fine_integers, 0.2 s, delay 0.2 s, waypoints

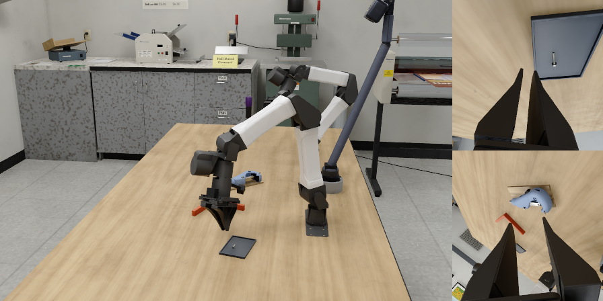R 265 -212 211, 40 47 -79, -71 -38 -59, 33. L 335 474 51, 7 35 -93, -87 47 12, 12. Camera 153 1757 693, 13 -95 -30, -99 -14 0
26528,-21198,21092,-21745,11990,-1666,3325,33539,47397,5087,-14478,24804,4032,1166

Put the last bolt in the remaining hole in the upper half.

26585,-21163,21145,-21714,11956,-1689,3345,31656,50117,4706,-17549,22737,3555,1190
